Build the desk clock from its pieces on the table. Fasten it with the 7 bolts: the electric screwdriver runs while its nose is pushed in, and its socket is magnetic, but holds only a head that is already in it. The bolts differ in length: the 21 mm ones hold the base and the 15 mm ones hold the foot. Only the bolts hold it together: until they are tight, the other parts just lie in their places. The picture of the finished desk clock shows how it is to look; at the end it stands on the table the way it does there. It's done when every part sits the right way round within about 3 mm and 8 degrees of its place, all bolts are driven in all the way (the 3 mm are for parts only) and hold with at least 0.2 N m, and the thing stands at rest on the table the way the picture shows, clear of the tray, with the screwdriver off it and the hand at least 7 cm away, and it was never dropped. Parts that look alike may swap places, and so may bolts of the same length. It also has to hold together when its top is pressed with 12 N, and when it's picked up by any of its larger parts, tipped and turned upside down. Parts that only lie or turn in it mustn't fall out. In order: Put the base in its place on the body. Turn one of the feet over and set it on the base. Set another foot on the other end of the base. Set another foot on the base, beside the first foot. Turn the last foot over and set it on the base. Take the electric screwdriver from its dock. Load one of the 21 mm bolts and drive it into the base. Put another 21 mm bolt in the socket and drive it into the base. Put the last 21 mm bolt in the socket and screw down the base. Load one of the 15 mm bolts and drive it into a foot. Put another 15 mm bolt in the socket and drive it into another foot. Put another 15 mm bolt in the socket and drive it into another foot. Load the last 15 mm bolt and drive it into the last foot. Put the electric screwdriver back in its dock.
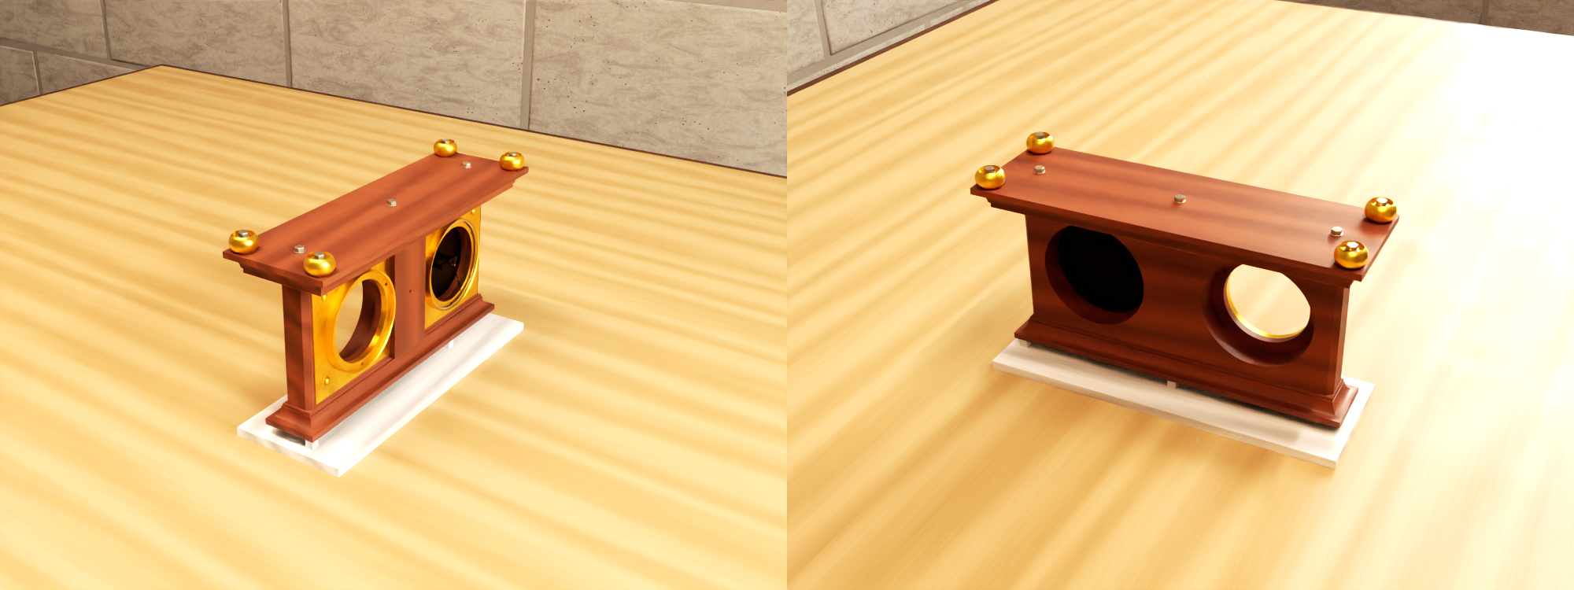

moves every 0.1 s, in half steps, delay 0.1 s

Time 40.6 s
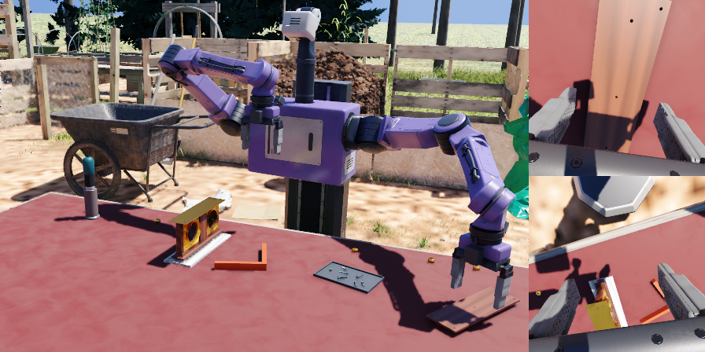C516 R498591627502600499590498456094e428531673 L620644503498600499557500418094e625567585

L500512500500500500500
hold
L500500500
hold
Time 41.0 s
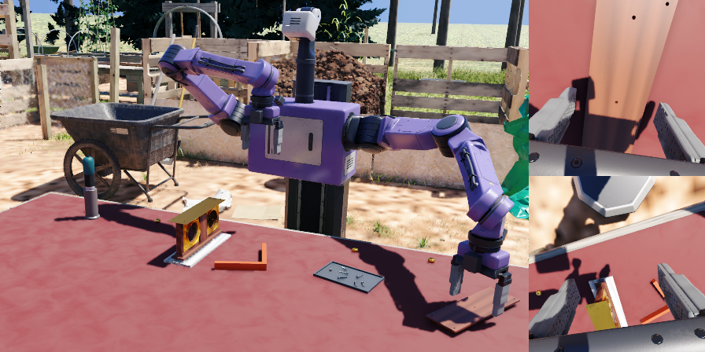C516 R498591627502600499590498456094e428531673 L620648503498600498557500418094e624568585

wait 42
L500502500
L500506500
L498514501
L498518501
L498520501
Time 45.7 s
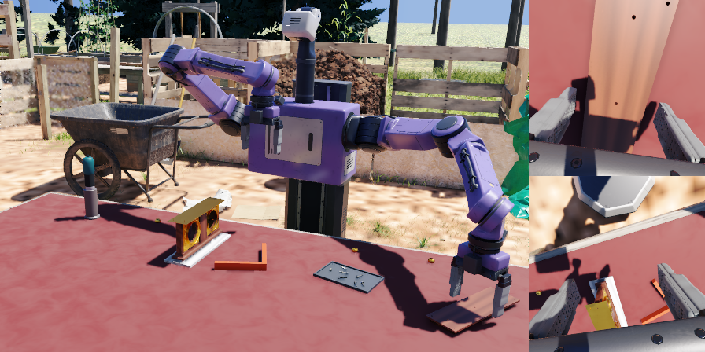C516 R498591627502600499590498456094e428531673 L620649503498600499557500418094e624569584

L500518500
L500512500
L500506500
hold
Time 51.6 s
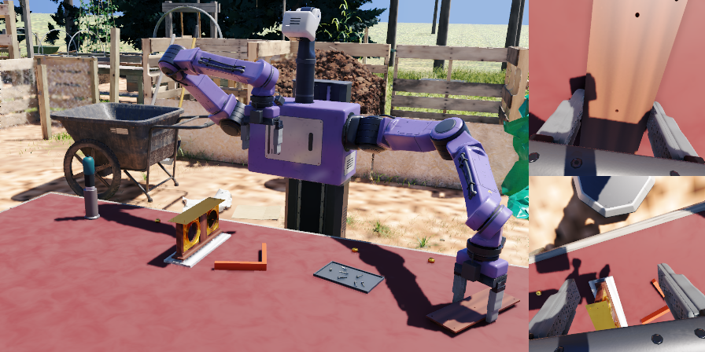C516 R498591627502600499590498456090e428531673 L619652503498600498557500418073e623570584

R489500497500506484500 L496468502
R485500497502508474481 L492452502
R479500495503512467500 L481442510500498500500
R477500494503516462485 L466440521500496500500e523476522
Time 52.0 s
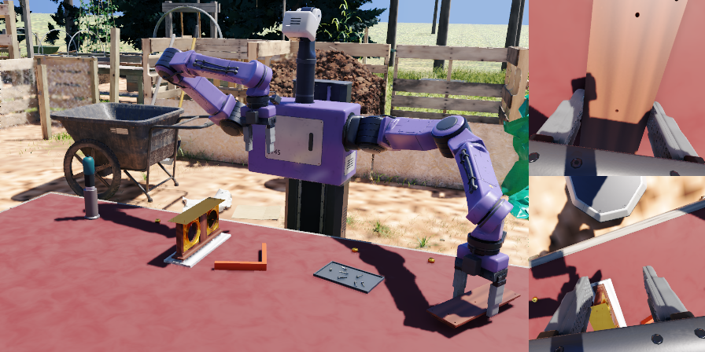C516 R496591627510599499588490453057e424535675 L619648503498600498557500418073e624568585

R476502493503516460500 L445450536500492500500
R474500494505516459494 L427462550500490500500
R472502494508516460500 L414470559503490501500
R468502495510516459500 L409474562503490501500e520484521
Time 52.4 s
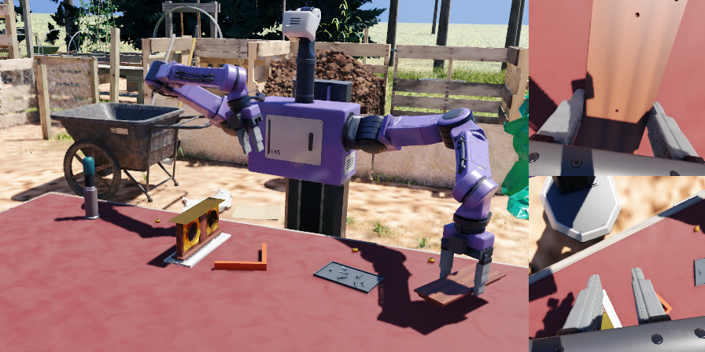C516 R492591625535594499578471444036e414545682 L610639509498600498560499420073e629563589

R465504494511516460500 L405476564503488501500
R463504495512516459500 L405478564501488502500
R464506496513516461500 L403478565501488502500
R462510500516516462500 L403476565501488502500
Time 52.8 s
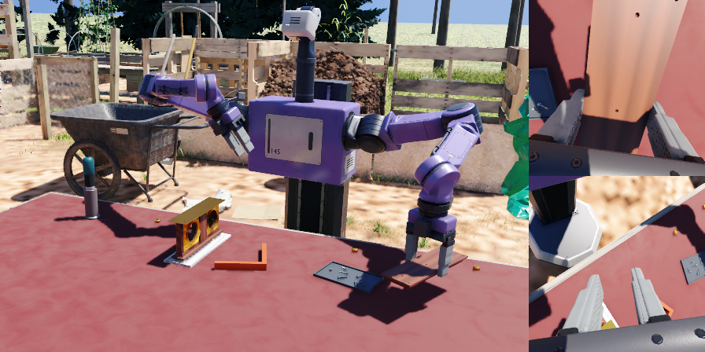C516 R486592624558582501562457435036e407556690 L594634520498600498566500425073e632560593

R457512500518516466500 L402478568502488499500e484472500
R454514502521518466500 L405480569502488499500
R450516504523518467500 L404480567500488500500
R448518505525520471500 L405478564501488502500
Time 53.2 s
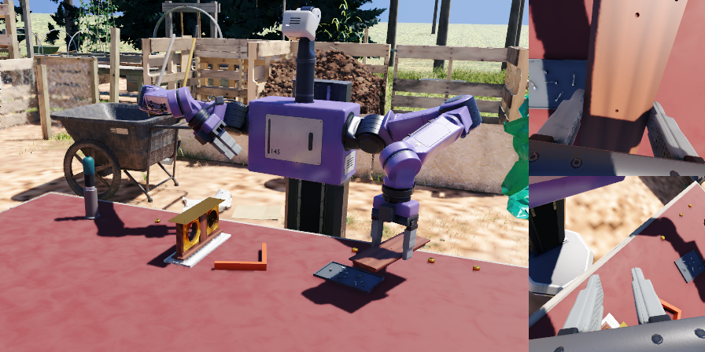C516 R478594624575566502544452424036e404565697 L576630532499600498571500430073e630555593

R446522506527522474500 L406476566501488502500e462460493
R445524507528524476500 L406476566501488502500
R443530508528526481500 L404478567501488502500
R439534510528528485500 L403478565501488502500e441456491
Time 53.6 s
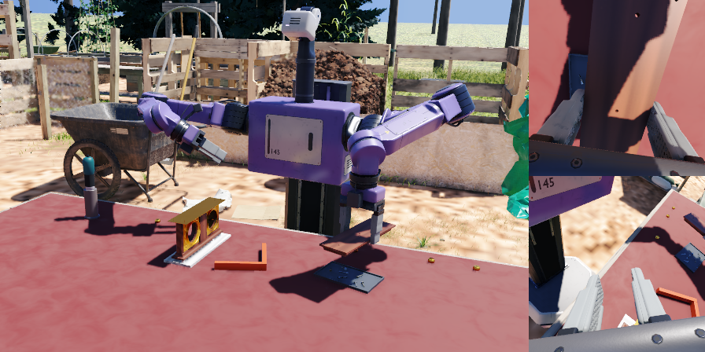C516 R469597625586551500524460412036e403572705 L559626544498600498577500436073e623547592

R435538510528530489500 L401480566503488501500
R432540509528532492500 L401480566503488501500
R436542511527534495500 L400480567501488502500e426460497
R437542513526536498500 L399478565501488502500
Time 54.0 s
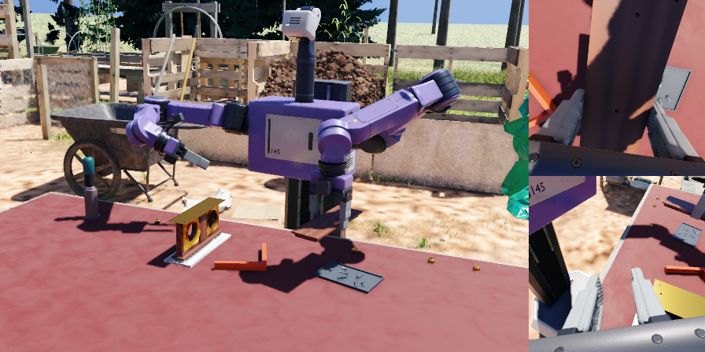C516 R457604627589545492504475403036e403576713 L542623556499600498582500442073e611538591

R438544515524536503500 L401478564500488500500
R438546515523538506500 L400476562501488502500e415468507
R437550513522538507500 L400478562501488502500
R436550511520538508500 L401480564501488502500e418478512
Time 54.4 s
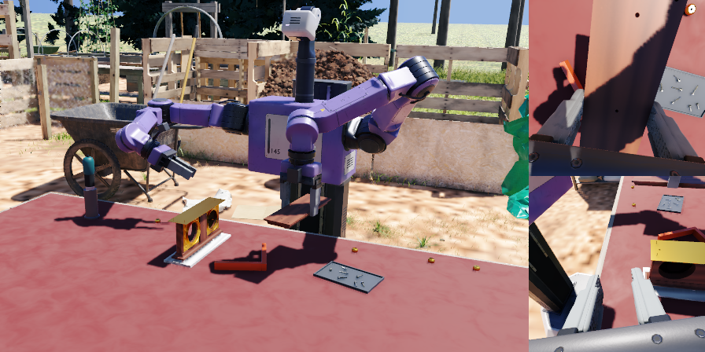C516 R446612629586547479481491402036e406579722 L524619568499600498586499449073e596531592

R438550511519538510500 L401480566501486502500
R439548512517540511500 L403478565501488502500
R439548517514540513500 L409480560501488502500e424488523
R439548517511540517500 L419482552499490503500
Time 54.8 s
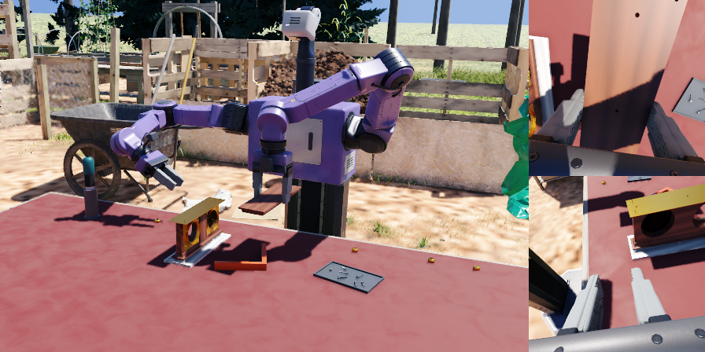C516 R434621631576555465458501409036e409582730 L506615580499600498590500456073e581527595

R439548517509540518500 L440486541
R440546516509540518500 L462490527501496502500
R445544516509538518500 L481494515
R452538512508532516500
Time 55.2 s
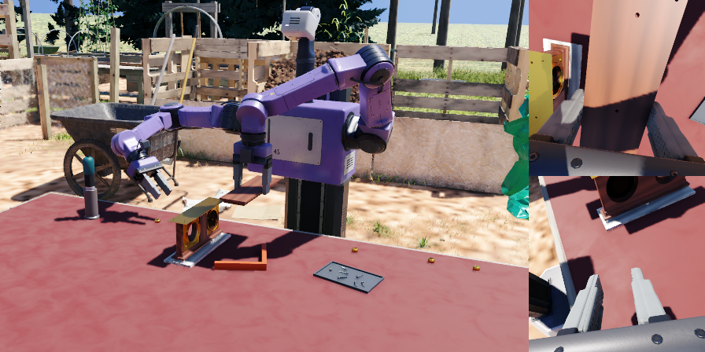C516 R423630634559564451436501423036e414585739 L494612588499600498592500460073e570525599

R462528509507524512500 L498498501500500500500
R473520505504516507500
R486510503
R495504503501504502500
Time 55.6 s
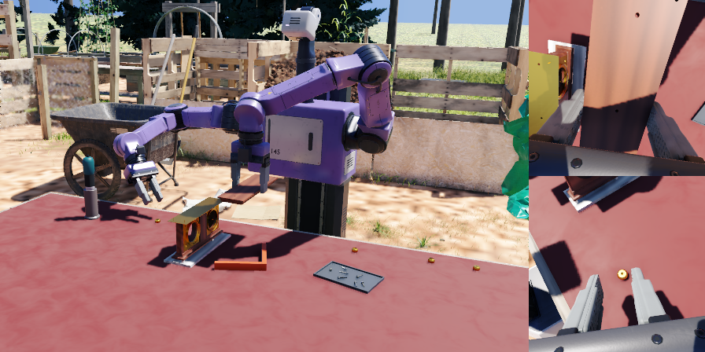C516 R416635636545570445424499435036e417586743 L493612588499600498592500461073e569525599

hold
hold
R500500500
hold
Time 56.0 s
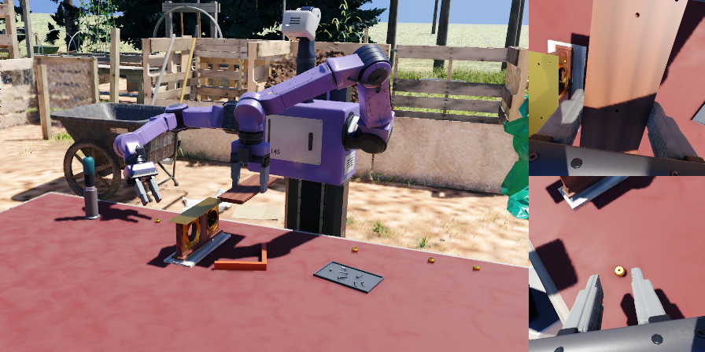C516 R415636636544571445423498437036e417587743 L493612588499600498592500461073e569525599

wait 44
L494500497
L484500495
L461502491
L442502490498500501500e450522495
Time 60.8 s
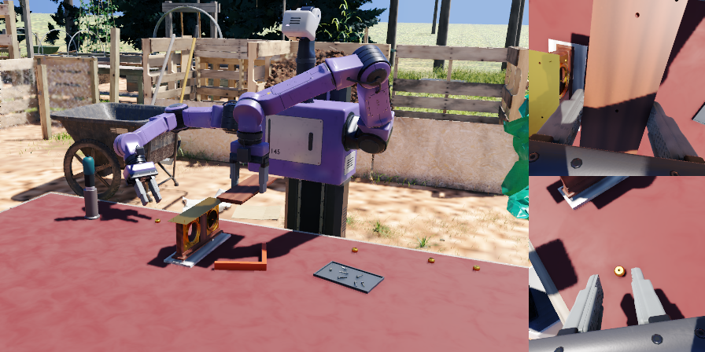C516 R415636636544571445423498437036e417587743 L492612588499600498592500461073e568526599

L425506488
L416506486
L411508486
L409508487
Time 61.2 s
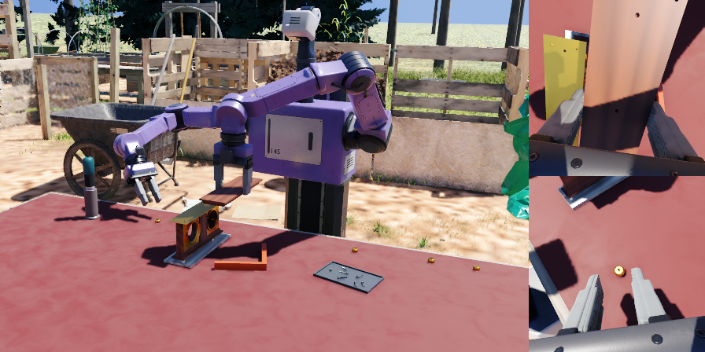C516 R415636636544571445423498437036e417586743 L480613586499600498592500461073e557531599

L414512487
L422514485
L440518489
L460522492
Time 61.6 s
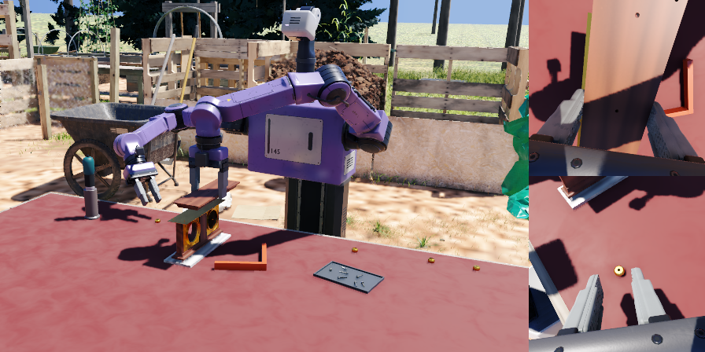C516 R415636636544571445423498437036e417586743 L464615583499600498592500461073e542541601

L479522495
L494520497
L501516497498500501500
L502514499
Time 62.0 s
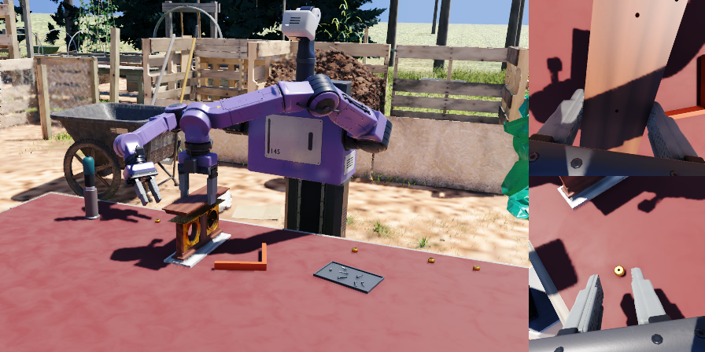C516 R415636636544571445423498437036e417586743 L458619582499600497592500461073e537546602

Le502506492
L500506500
hold
hold
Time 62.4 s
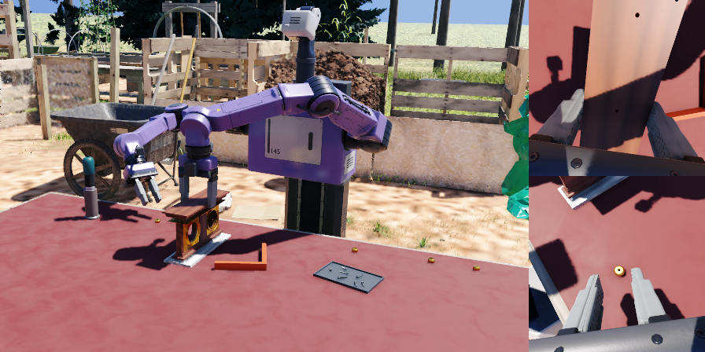C516 R415636636544571445423498437036e417586743 L458621582499600497592500461073e537547601

hold
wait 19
L500502500
L500504500
L501508502
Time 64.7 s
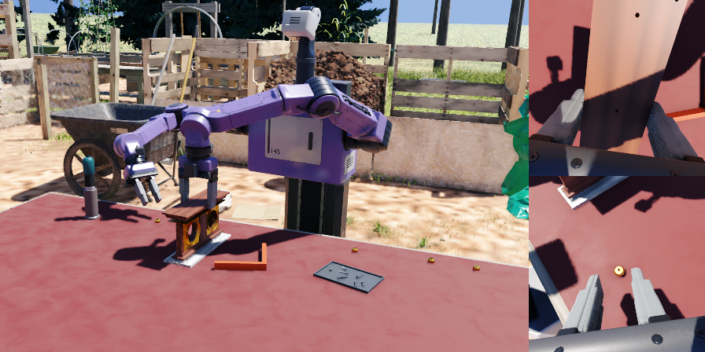C516 R415636636544571445423498437036e417586743 L458622582499600497592500461073e537547601

L503508501
L503510501
L500498500
hold
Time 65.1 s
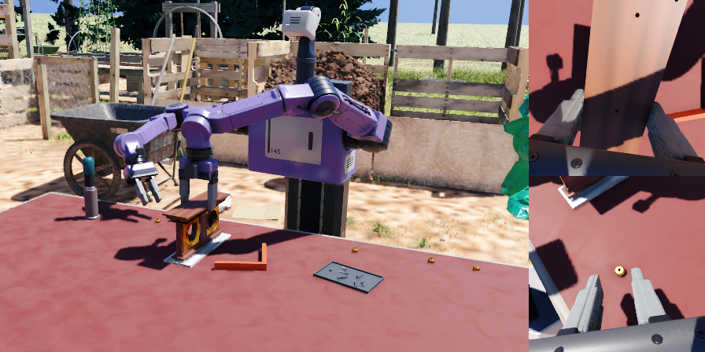C516 R415636636544571445423498437036e417586743 L458623582498600496592500461073e537547601

hold
hold
hold
hold
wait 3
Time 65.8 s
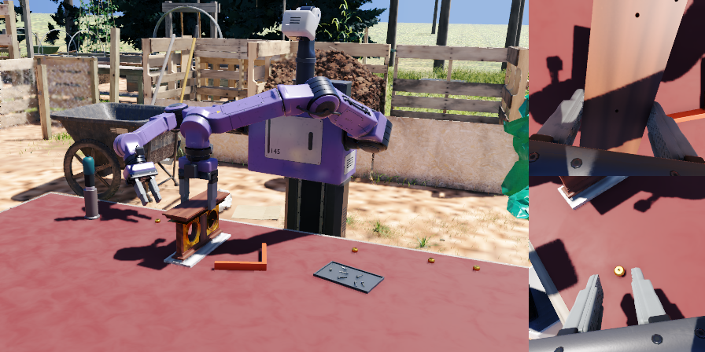C516 R415636636544571445423498437036e417586743 L458622582499600497592500461073e537547601

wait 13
L502500499
L502500499500498500500
L502502499
L502504499
hold
L500504500500502500500
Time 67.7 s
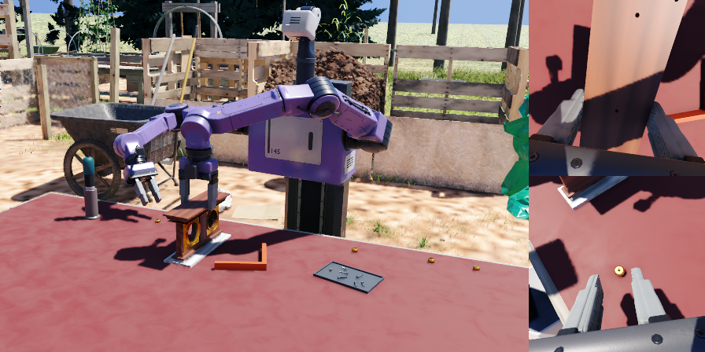C516 R415636636544571445423498437036e417586743 L459623582499600497592500461073e537547601

L500504500500502500500
hold
L500504500
hold
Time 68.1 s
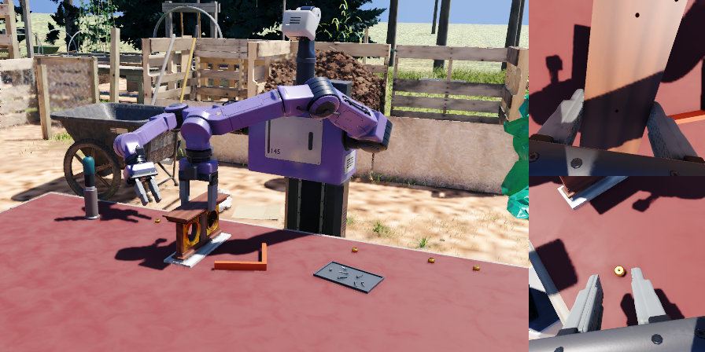C516 R415636636544571445423498437036e417586743 L459624582499600497592500461073e537548601

hold
L498500501501500502500
L498502501501498502500
hold
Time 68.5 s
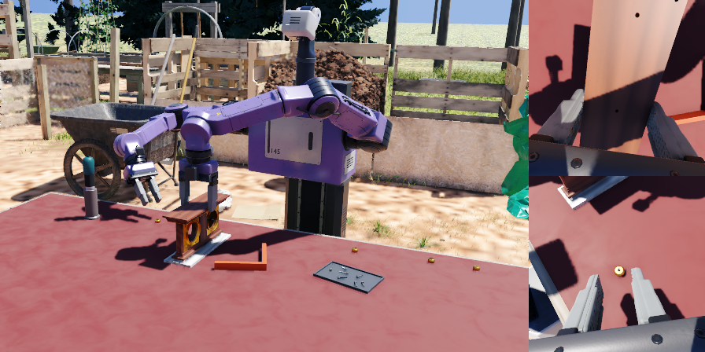C516 R415636636544571445423498436036e417586743 L459624582499600497592500461073e537548601

L499502498498500501500
hold
L499500498498502501500
L501500497
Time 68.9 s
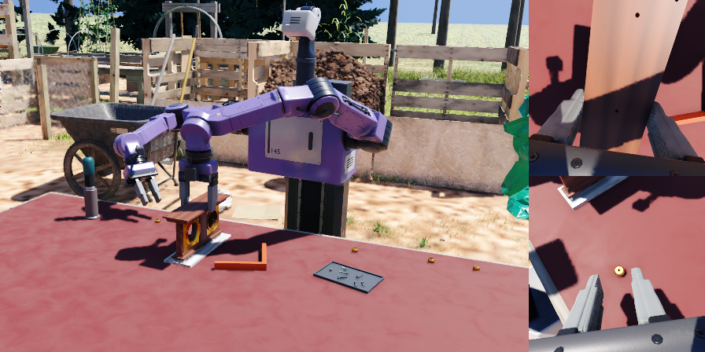C516 R415636636544571445423498437036e417586743 L459624582499600497592500461073e537548601

L501502497498504501500
L502502499498502501500
hold
L502502499498500501500
L503502501498498501500
L501502502
hold
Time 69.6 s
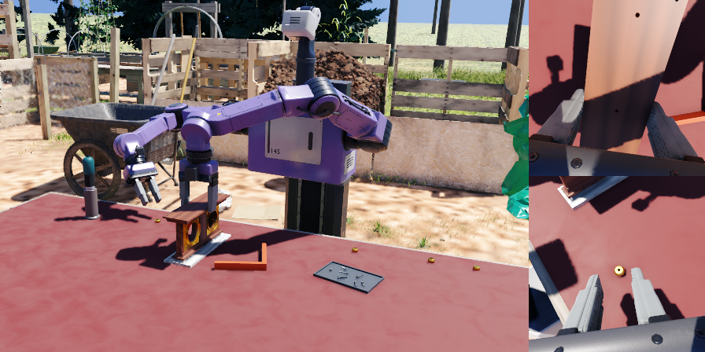C516 R415636636544571445423498437036e417586743 L459624582498600497592501461073e537547601

hold
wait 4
Le481476542
hold
hold
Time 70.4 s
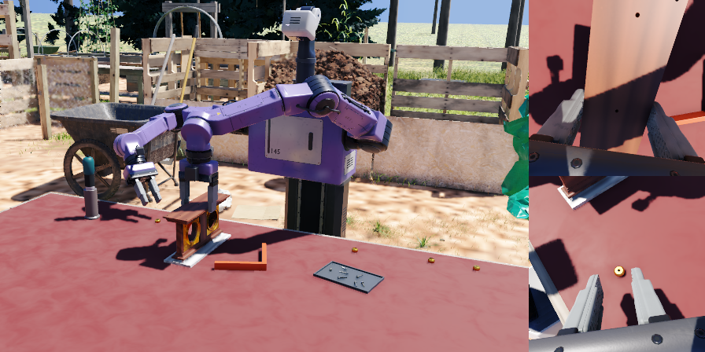C516 R415636636544571445423498437036e417586743 L459624582498600497592501461073e537546602

hold
hold
hold
hold
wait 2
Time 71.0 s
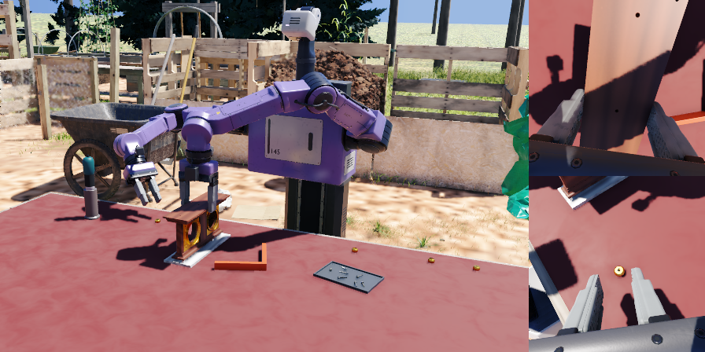C516 R415636636544571445423498437036e417587743 L459624582498600497592501461073e535545606

hold
hold
hold
hold
L501502502500500500519
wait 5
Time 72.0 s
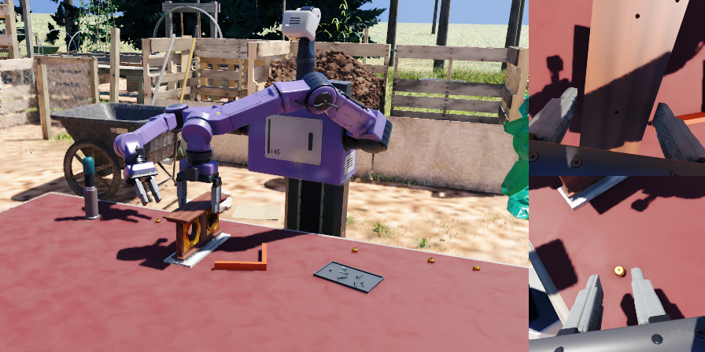C516 R415636636544571445423498437036e417587743 L459624582498600497592501461092e535545606

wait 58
R502502499 L500498500
R504506495 L500492500
R510514488500500500497 L500482500e506496494
R516524478500500500507 L500468500e511496487
R521532471 L500456500
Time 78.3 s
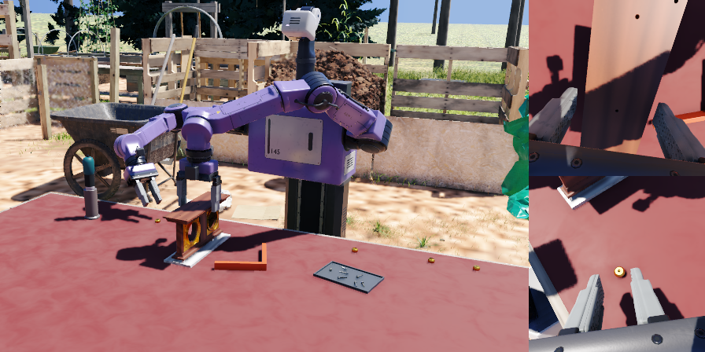C516 R416637635544571445423498437033e417586743 L459623582498600497592501461092e535544606

R523536467 L500450500e509492495
R522534473500500500497 L499452498
R516528480 L500466500
R512522489 L500478500
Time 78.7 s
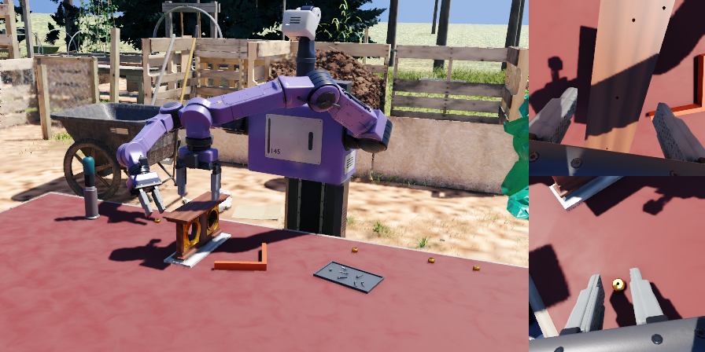C516 R420643630544571445423499436032e413585738 L459615582498600497592501461092e537543604

R508516494
R504512498
R501508497
R502506499
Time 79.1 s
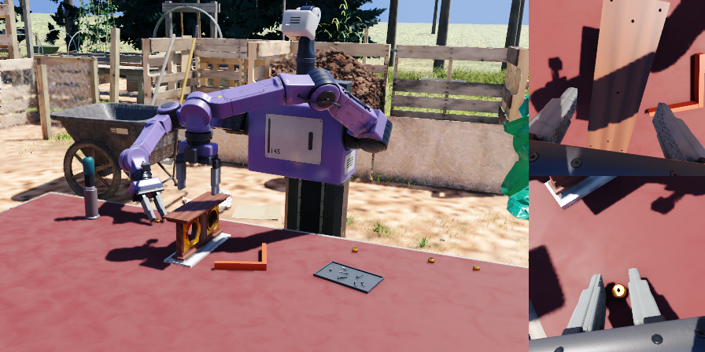C516 R421647628544571445423499436030e412585736 L458612582498600497592501461092e537542605

L502500499
hold
hold
hold
hold
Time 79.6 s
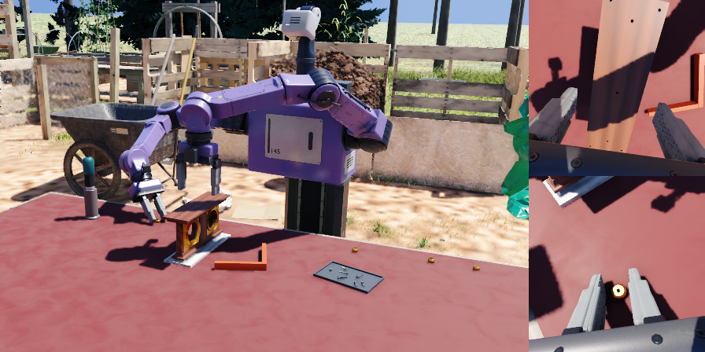C516 R421648628544571445423498436030e412585735 L459612582498600497592501461092e537542605

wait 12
R500500500500500500495
hold
R500500500500500500495
hold
R500500500500500500495
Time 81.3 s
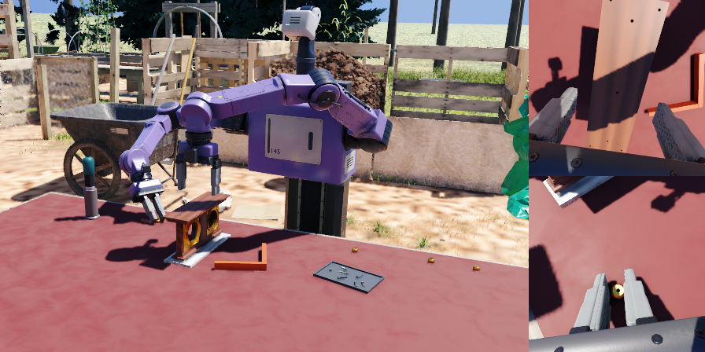C516 R421648628544571445423498436021e412585735 L459612582498600497592501461092e537542605

hold
R500500500500500500495
hold
hold
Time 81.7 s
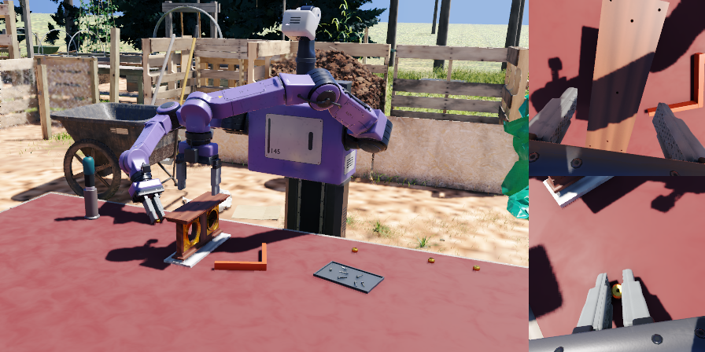C516 R421648628544571445423498436017e412585735 L459612582498600497592501461092e537542605

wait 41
L500500500498500501492
R502494499 L504496500498502501500
R502486499 L511492499496506502476
R504470500502502499500 L523484497493514504500
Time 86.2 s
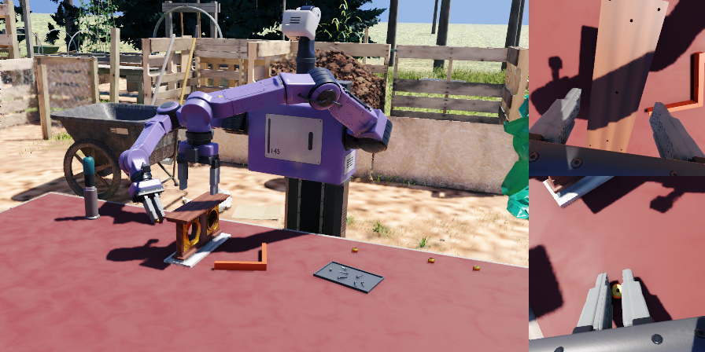C516 R421647628544571445423498436017e412585736 L459612582498600496592501461069e538542605

R508456498504506500500 L537476494489520506477
R515440494510512497500 L548466493486528508500
R523430488516516496500 L556462491483532511493
R530424484523522492500 L558462490482536512500e589448489
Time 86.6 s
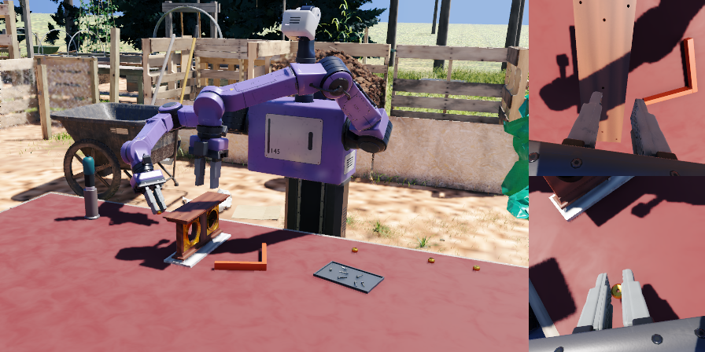C516 R423639627542572446420502440017e413585737 L466607580493599490586501448029e545534604

R534424479528526492500 L560464489482536514500
R538426478529528491500 L558468490484536513500
R540426477529528491500 L557468492485536515500
R542426477527528488500 L558472494485536515500
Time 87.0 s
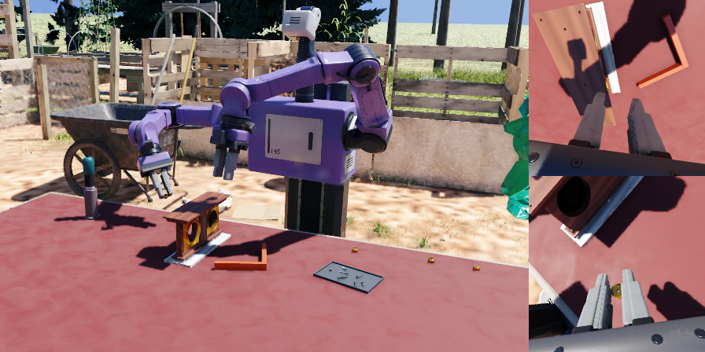C516 R429625623538579452412515456017e411583734 L476601578481596482571501430029e562525602

R545426478526528486500 L558474494486536516500
R547432477527528483500 L558478494488538516500
R546436476526528481500 L556480495489538517500
R544440472525528480500 L557480497490536519500e611526475
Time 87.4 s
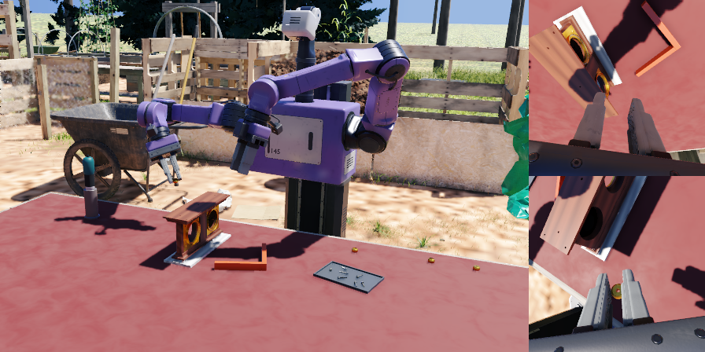C516 R437612619537584459407529476017e407579725 L486596577466592480553501415029e581522600

R547442473524528478500 L558482499490536519500
R549444474524526478500 L558482499492536520500
R551444473524526476500 L558484499492536520500
R553450472520524474500 L557488497495536521500
